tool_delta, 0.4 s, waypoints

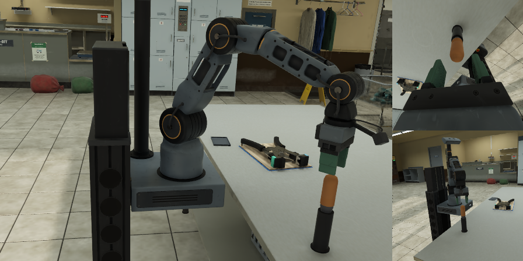R 346 334 872, 0 100 0, -62 0 -78, 56. Base. Camera 567, 1 29 96, 100 -5 0

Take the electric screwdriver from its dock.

R500500515500500500492
